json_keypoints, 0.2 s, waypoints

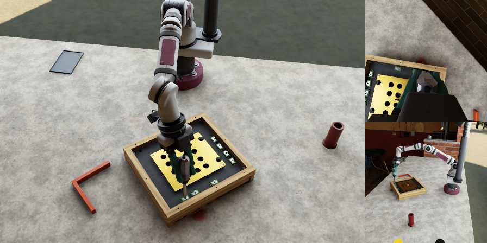R 598 99 179, 24 25 -94, 70 -71 -1, 29. Camera 1135 170 966, -67 -10 -73, -15 99 0
{"arm": {"points": [568.9, 68.7, 291.6, 580.3, 116.3, 179.3, 614.8, 81.3, 178.7]}}

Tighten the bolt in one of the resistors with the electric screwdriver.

{"arm": {"points": [568.2, 70.8, 288.4, 589.5, 106.7, 175.4, 603.5, 92.4, 175.3]}}
